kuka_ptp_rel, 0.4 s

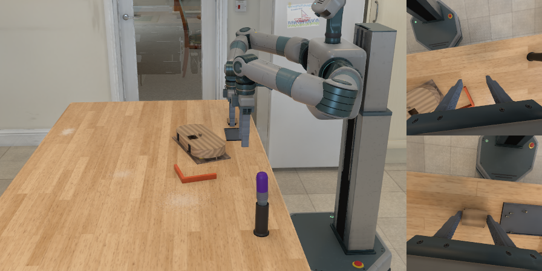R joints 96 57 -111 134 -99 76 -99, 433 -269 773, 1 0 -100, 6 100 0, 76. L joints 113 73 -99 125 -78 96 -128, 454 394 942, 1 0 -100, 0 100 0, 70. Torso joints 587. Base. Camera 646 1947 1562, -3 -93 -36, -100 4 -1

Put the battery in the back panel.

R: PTP_REL {A1 1.14, A2 0.19, A3 0.82, A4 0.41, A5 1.63, A6 0.89, A7 -0.12}
